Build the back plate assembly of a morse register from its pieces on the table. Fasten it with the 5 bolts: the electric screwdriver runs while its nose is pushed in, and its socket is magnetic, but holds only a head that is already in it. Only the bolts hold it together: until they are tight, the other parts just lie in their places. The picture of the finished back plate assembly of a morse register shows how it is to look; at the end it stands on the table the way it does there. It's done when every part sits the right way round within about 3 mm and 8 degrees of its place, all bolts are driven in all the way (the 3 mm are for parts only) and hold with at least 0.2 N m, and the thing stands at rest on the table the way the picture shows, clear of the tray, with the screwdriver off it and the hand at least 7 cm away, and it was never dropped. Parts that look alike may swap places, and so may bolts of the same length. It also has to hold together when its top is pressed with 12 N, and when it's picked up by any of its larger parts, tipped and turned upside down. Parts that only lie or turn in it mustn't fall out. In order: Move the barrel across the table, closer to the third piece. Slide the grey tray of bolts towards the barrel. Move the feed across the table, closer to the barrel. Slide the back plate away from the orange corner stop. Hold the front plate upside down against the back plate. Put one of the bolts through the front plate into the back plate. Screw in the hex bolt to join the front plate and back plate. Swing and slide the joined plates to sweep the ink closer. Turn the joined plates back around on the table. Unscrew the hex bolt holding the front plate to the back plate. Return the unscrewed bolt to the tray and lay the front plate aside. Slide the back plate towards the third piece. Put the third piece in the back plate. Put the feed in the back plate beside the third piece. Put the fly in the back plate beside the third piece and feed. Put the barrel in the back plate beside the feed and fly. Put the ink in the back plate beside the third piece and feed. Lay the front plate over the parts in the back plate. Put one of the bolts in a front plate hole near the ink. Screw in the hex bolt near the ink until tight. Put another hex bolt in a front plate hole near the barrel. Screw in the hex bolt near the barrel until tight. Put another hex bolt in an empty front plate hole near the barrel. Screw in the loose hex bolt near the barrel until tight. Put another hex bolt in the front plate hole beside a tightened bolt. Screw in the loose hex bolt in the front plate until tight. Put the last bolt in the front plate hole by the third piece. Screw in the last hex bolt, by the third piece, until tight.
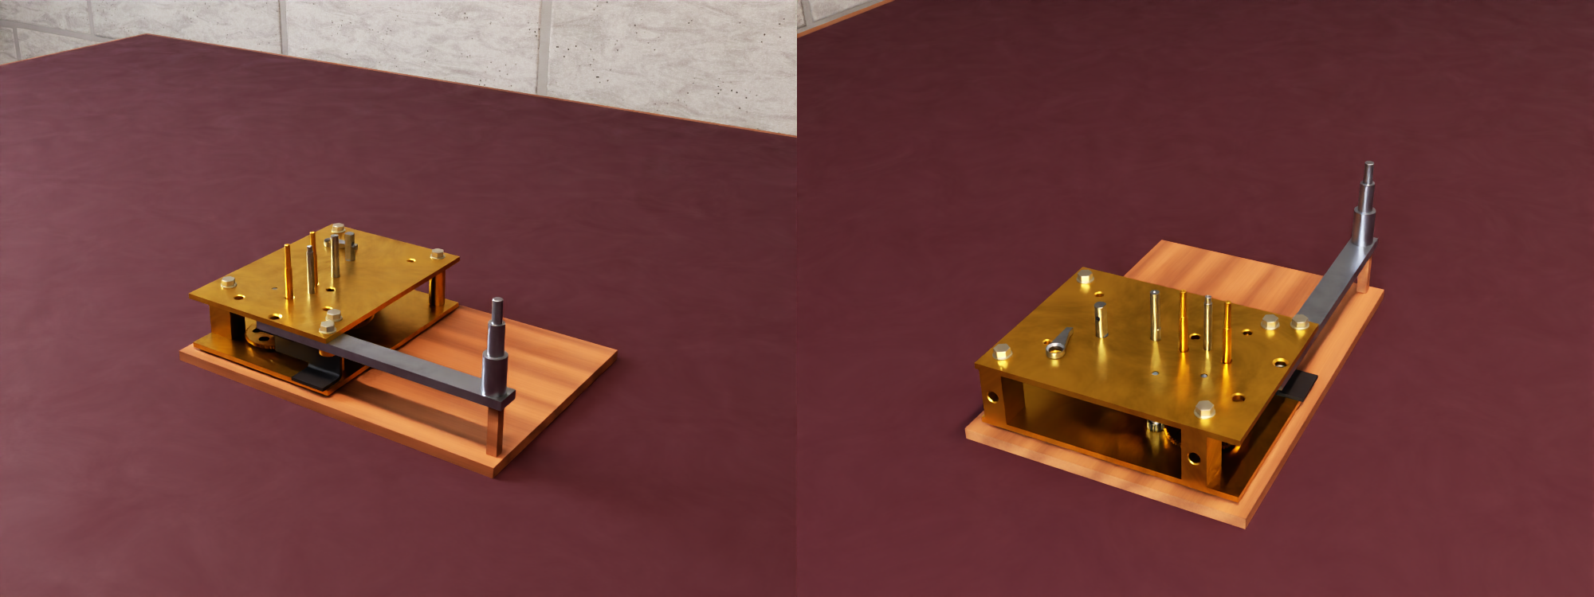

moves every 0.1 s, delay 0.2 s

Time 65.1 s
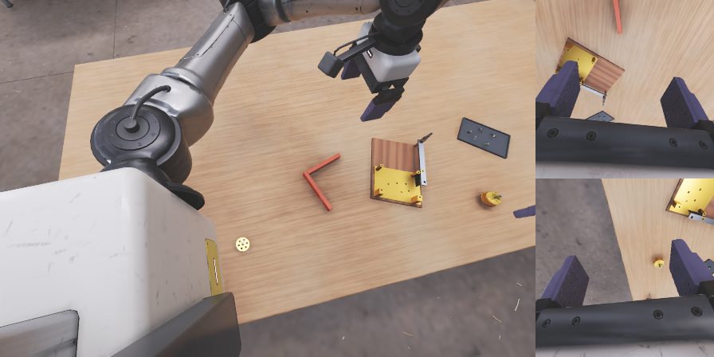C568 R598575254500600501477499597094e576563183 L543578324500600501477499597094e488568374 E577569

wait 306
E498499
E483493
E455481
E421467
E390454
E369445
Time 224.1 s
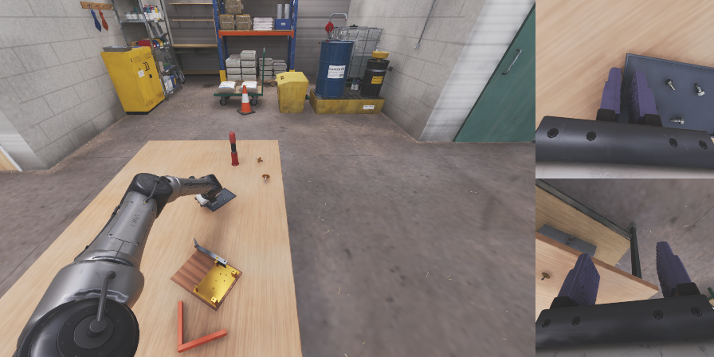C537 R592614207501600500570499429066e586556127 L420677432462586533566500575012e417593351 E561538

L501503500
L501503500
L500503501
L499503501
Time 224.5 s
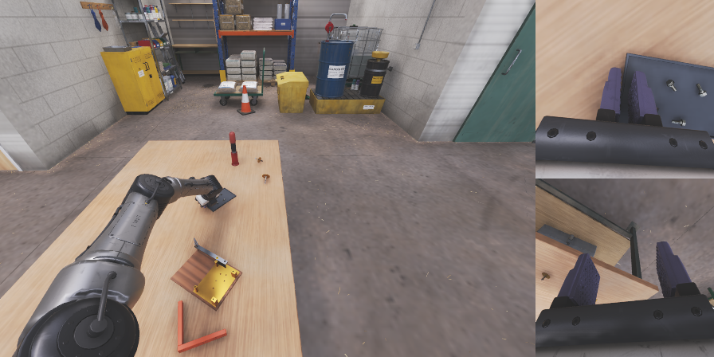C537 R592614207501600500570499429066e586556127 L420678432462586533566500575012e418593351 E561538

L500500500
hold
hold
hold
hold
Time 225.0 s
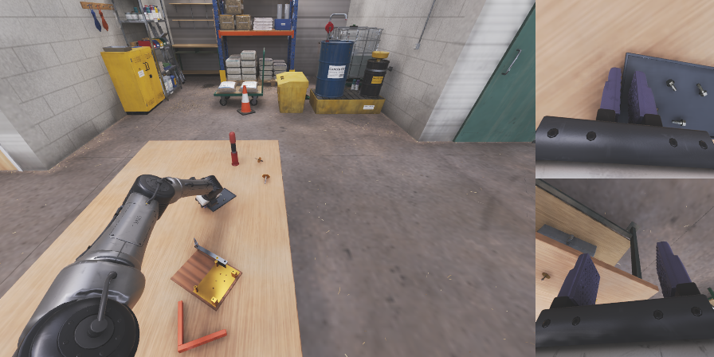C537 R592615207501600500570499429066e586556127 L421678432462586533566500575012e418594352 E561538

hold
hold
hold
L499500500500500500487
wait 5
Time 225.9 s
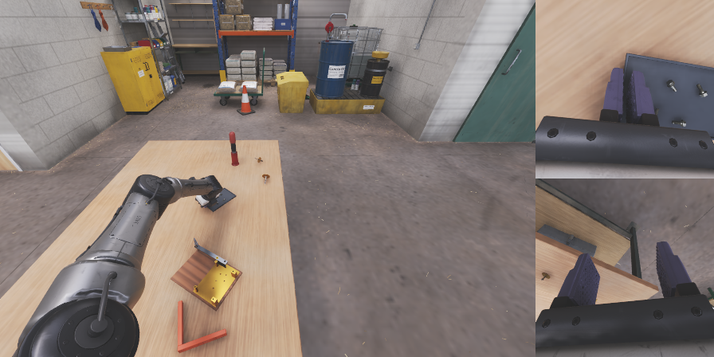C537 R592614207501600500570499429066e586556127 L420678432462586533566500575004e418594352 E561538

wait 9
L500500500
L496500495
L492500490500499499500
L488500486500499500500
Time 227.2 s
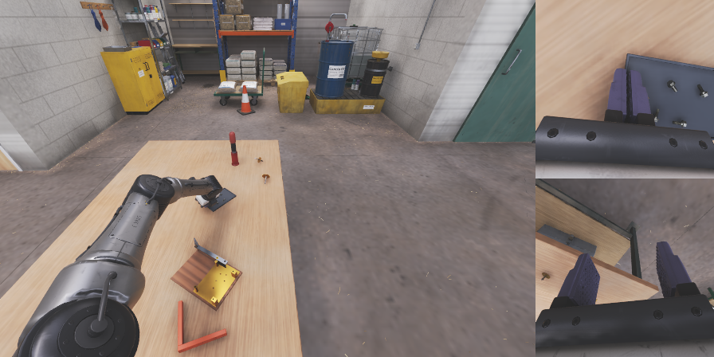C537 R592614207501600500570499429066e586556127 L420678432462586533566500575002e418594351 E561538

L485500483
L484500483
L484501484499499501500
L484501484
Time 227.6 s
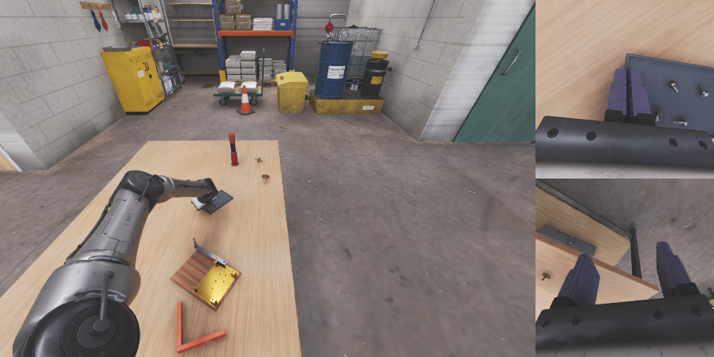C537 R592614208501600500570499429066e586556127 L417678427463587534566498576002e412590350 E561538

L484501482
L483501481
L482501481
L483501482499499501500
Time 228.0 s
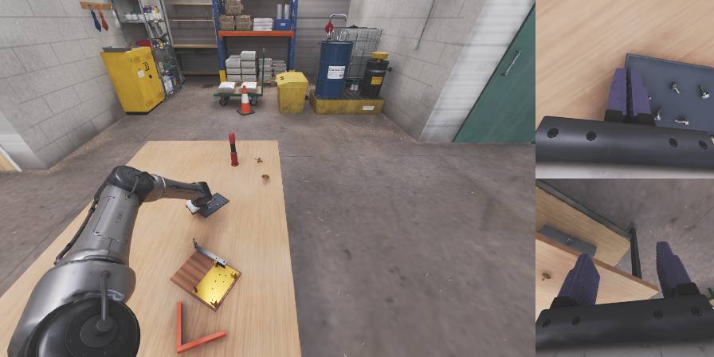C537 R592614208501600500570499429066e586556127 L412678421463587534565498576002e407585349 E561538

L484501482
L485501481499498502500
L486501481498498502500
L487501480498498501500
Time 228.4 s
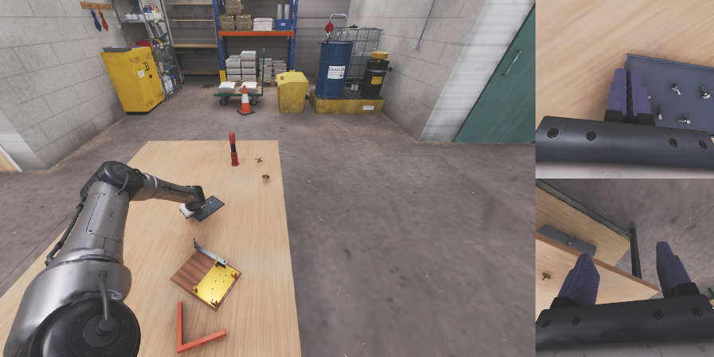C537 R592614208501600500570499429066e586556127 L408678415463586534564497577003e402581347 E561538

L487500479499497501500
L487500479499497501500
L488500480498497501500
L489500479498497501500
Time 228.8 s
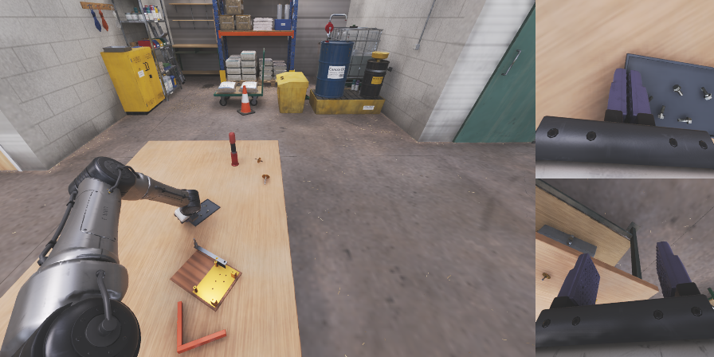C537 R592614207501600500570499429066e586556127 L404678408461586532561498579003e399577346 E561538

L490500479499497501500
L490500480499496501500
L490500481499496501500
L490500479498497501500
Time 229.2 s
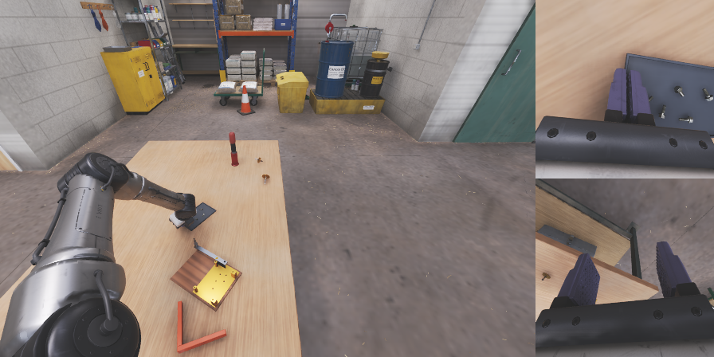C537 R592614208501600500570499429066e586556127 L401678401460586530558498582003e397573345 E561538

L491500478499497501500
L492501479499497501500
L493501480499497501500
L492501480500497501500
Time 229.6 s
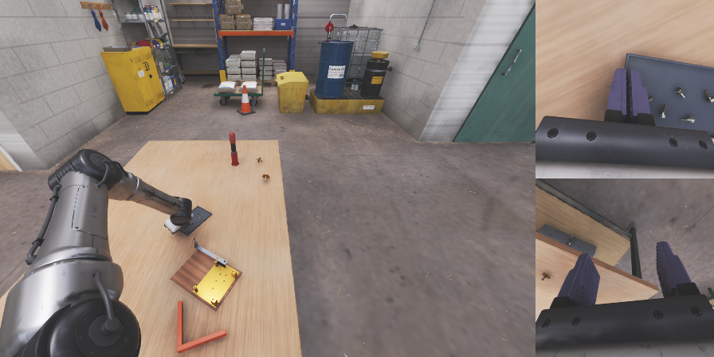C537 R592614207501600500570499429066e586556127 L399678394458586528554499584003e395570343 E561538

L491501478499497500500
L490501477498497501500
L490501477498497501500
L491501477
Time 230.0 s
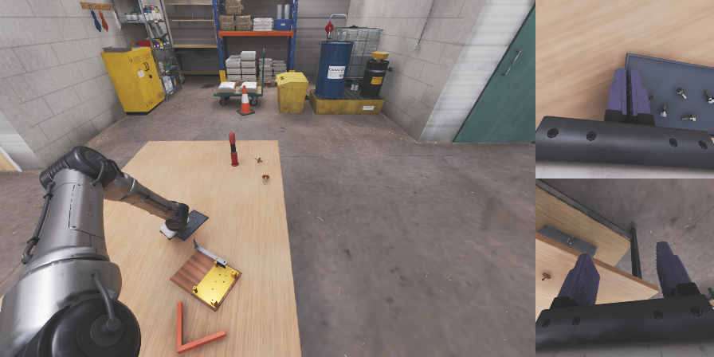C537 R592614208501600500570499429066e586556127 L397678387458587526550498587003e393568342 E561538

L491501476498498501500
L491501477499497501500
L491501477e494496495
L491501477498498501500
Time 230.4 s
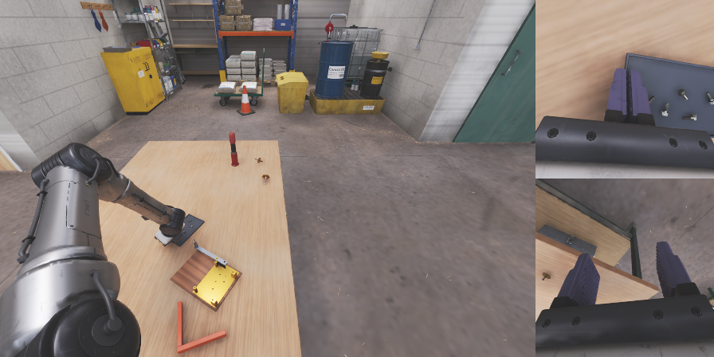C537 R592614208501600500570499429066e586556127 L394678380456587525547498588003e392565341 E561538

L492501477498498501500
L491501477498498501500
L492501480499498500500
L492501481499498500500
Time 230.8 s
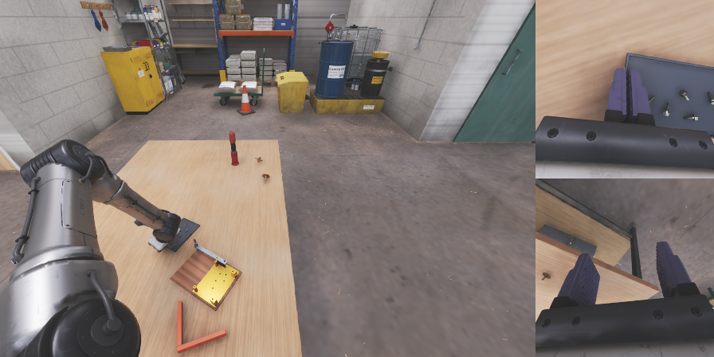C537 R592613207501600500570499429066e586556127 L392677373455586524544498590003e390562340 E561538

L492501480499498501500
L493500479499498501500
L493500480
L493500480499499501500
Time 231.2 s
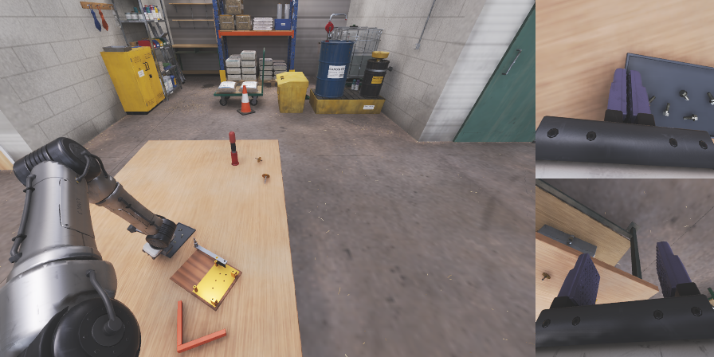C537 R592613208501600500570499428066e586556127 L390677366455586522542498591002e389561339 E561538

L493500479499499501500
L493501478499499501500
L493501478499498500500
L492501476
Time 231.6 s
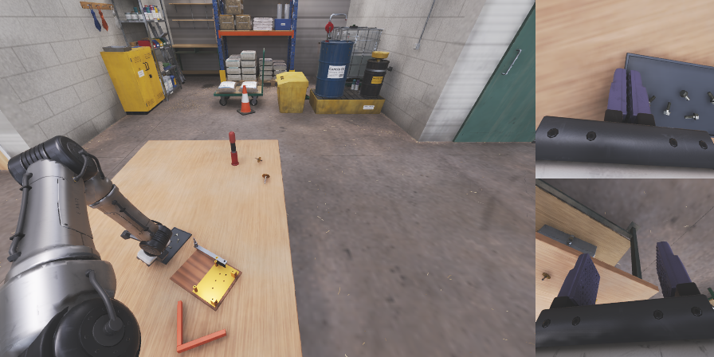C537 R592613208501600500570499429066e586556126 L388677359454586522540498592003e388559338 E561538

L491501476
L491501476498499501500
L491500476
L491500476498498501500
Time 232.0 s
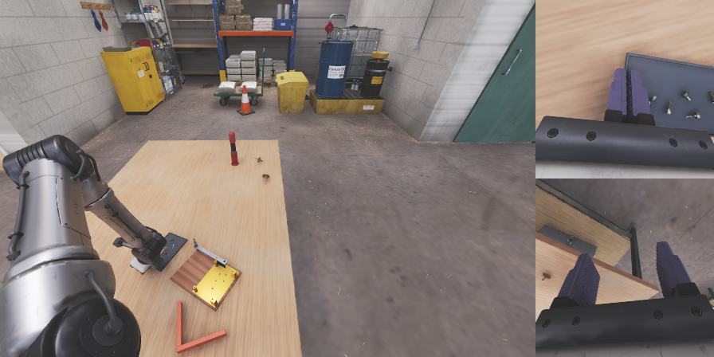C537 R592613208501600500570499429066e586556126 L386677352455586522539497592003e388558337 E561538

L491501476
L491501477
L490501476e495500497
L490501475498499501500
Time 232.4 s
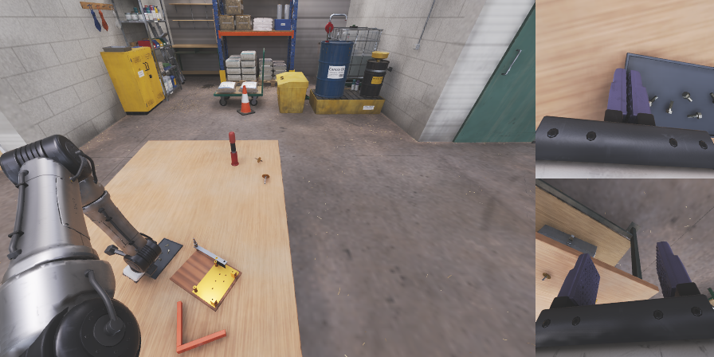C537 R592613208501600500570499429066e586556126 L384677345454586521537498593003e387558336 E561538

L490501474
L491500476498499501500
L491500476
L491500477498499501500
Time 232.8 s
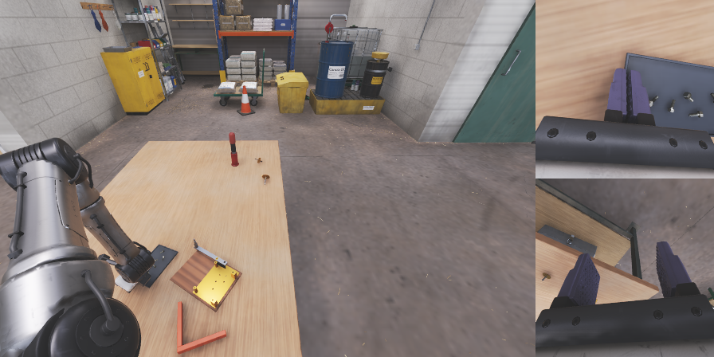C537 R592615208501600500570499429066e586556126 L381678338454586521536497593003e386559335 E561538

L492500480
L494500482499499500500
L495500483
L496500488
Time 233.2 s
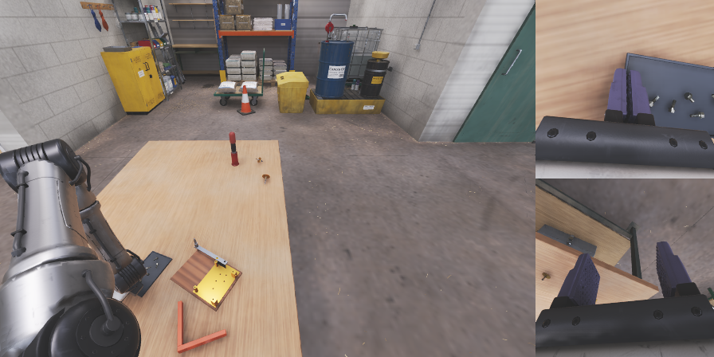C537 R592614208501600500570499429066e586556127 L378678330453586519535498594002e385559335 E561538

hold
hold
hold
hold
hold
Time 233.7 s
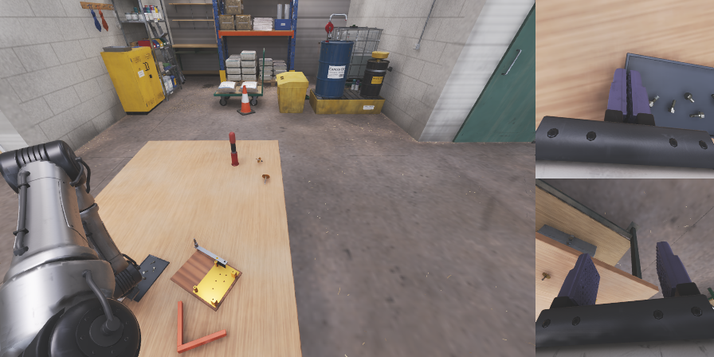C537 R592614208501600500570499429066e586556127 L377678327454587519535498594002e385559335 E561538

L499500497499500501514
L499500497499500501510
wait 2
L500500500500500500535
L500495501
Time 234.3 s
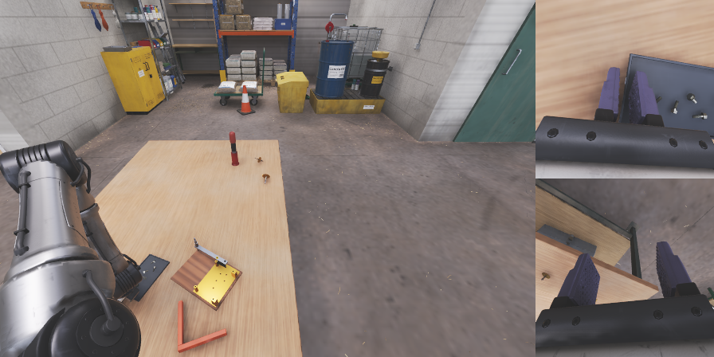C537 R592614207501600500570499429066e586556127 L377678326453586518535499594017e386559336 E561538

L500488500
L500480500
L501475500
L502471499
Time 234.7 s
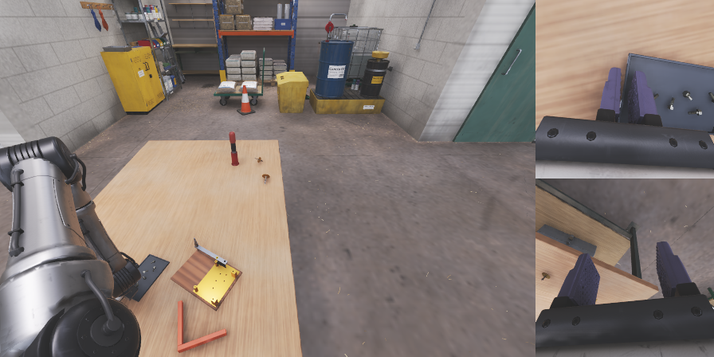C537 R592614207501600500570499429066e586556127 L377675326453586518535499594012e385557335 E561538

L503470499e494469482
L502474499
L501480499
L500489499
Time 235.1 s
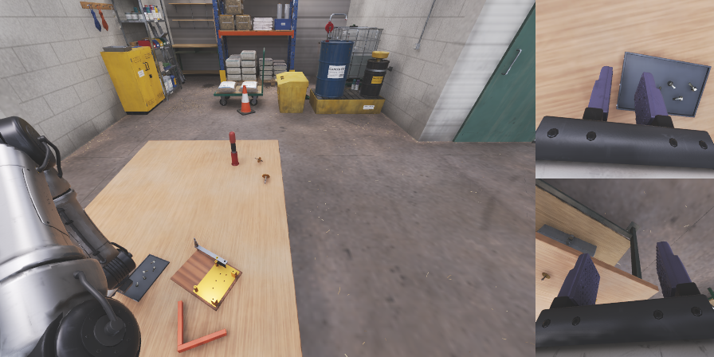C537 R592614207501600500570499429066e586556127 L378662326453586518535499594033e382544328 E561538

L500496500
hold
hold
hold
hold
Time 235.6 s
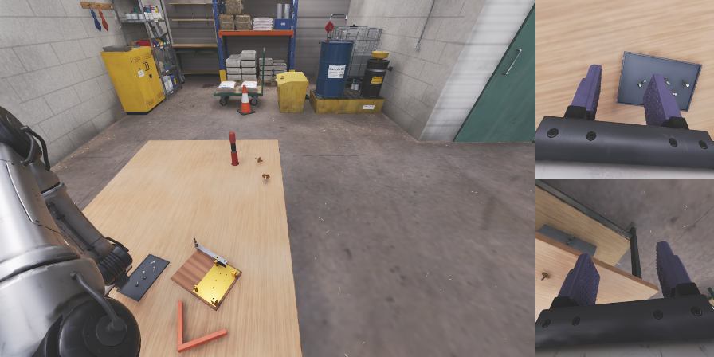C537 R592614207501600500570499429066e586556127 L378658326453586518535499594050e382538325 E561538

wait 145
Le508499508
Le517498515
Le520498517
Le520499516
Le520500516
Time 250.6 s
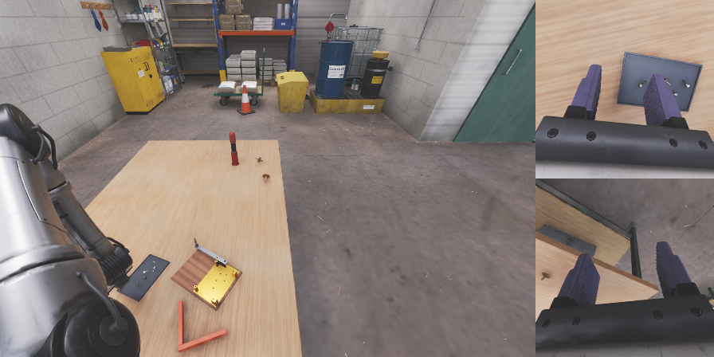C537 R592614207501600500570499429066e586556127 L378658326453586518535499594050e386538328 E561538

Le520501515
Le519501514
Le519502513
Le519502513
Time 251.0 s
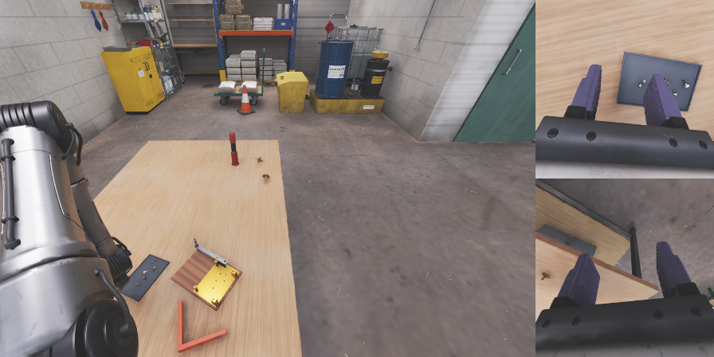C537 R592614207501600500570499429066e586556127 L378658326453586518535499594050e394538335 E561538

Le519503512
Le519503511
Le518504511
Le518504511
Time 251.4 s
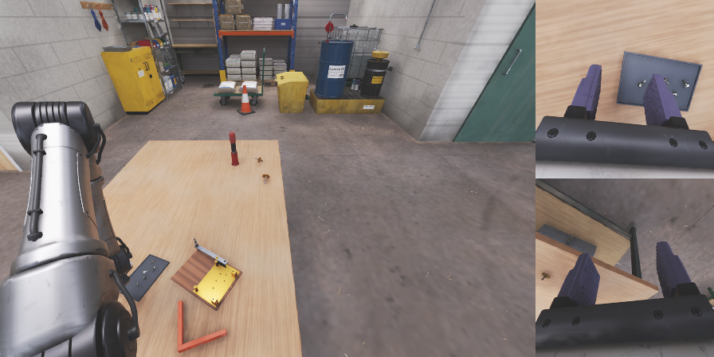C537 R592614207501600500570499429066e586556127 L378658326453586518535499594050e402540340 E561538

Le518505510
Le519506509
Le519506509
Le519506509
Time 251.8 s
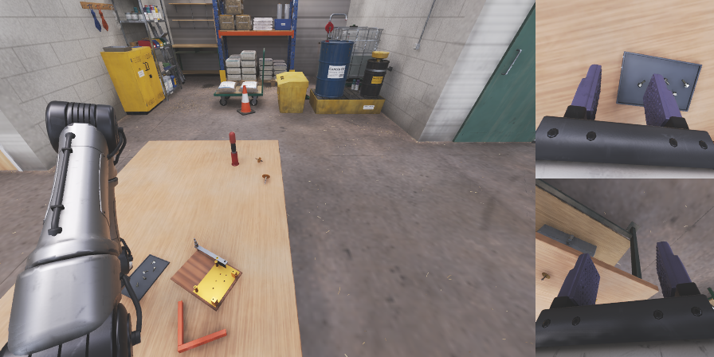C537 R592615207501600500570499429066e586556127 L378658326453586518535499594050e410542345 E561538

Le519507509
Le519508509
Le519508508
Le519509507
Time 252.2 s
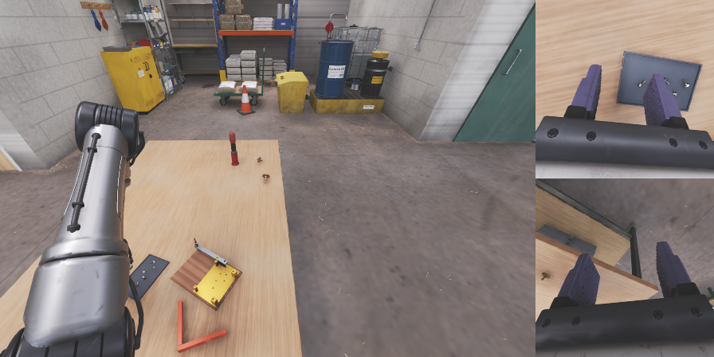C537 R592614207501600500570499429066e586556127 L379658326453586518535499594050e418544349 E561538

Le520510507
L500496500e519506506
L500489500
L500479500
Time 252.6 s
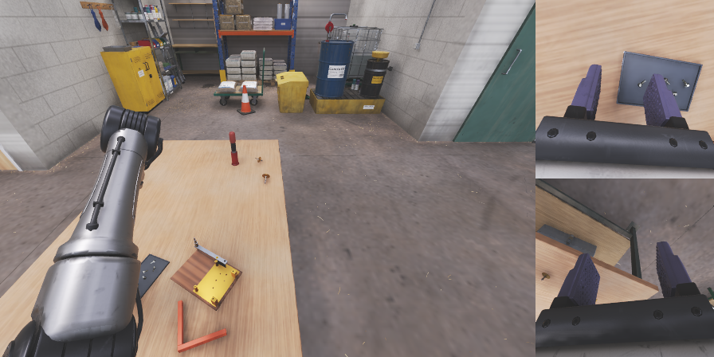C537 R592614207501600500570499429066e586556127 L379658326453586518535499594050e426548352 E561538

L501468500
L500460500
L500455500e520457483
L500452500
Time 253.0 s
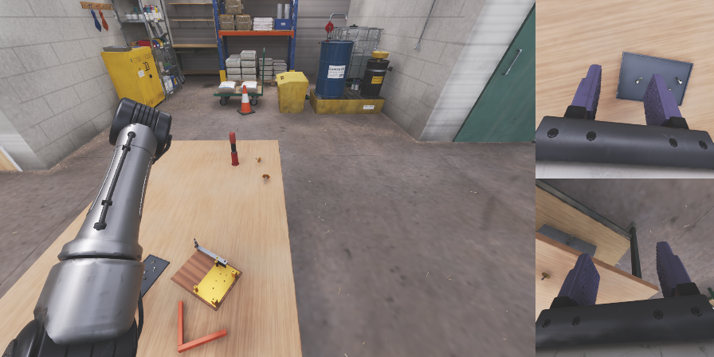C537 R592615207501600500570499429066e586556127 L379650326453586518535499594050e432542351 E561538

L501451500
L501454501
L500461501e511458468
L498467502e523478481
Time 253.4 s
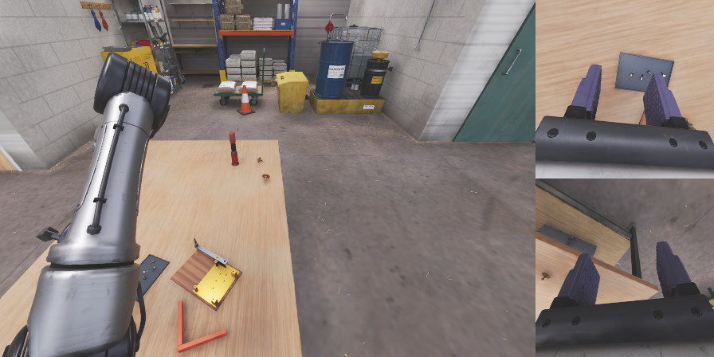C537 R592614207501600500570499429066e586556127 L379630326453586519535499594050e440521341 E561538

L497475503500500501500e545511506
L499484501e556540525
L502490499e550550528
L502494498499499499500e532538518
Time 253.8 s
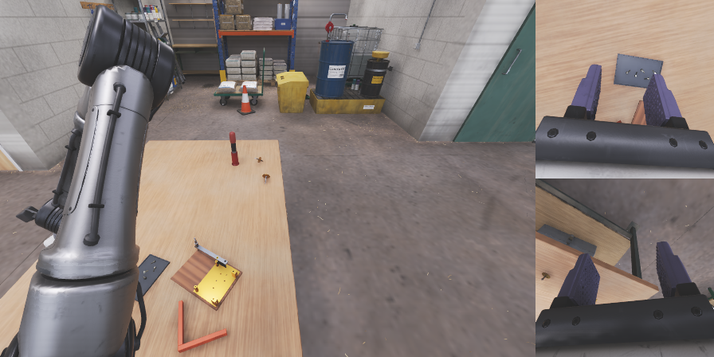C537 R592614207501600500570499429066e586556127 L378615326453586519535499594050e451513334 E561538

L500497499
L499499501500500499500
hold
hold
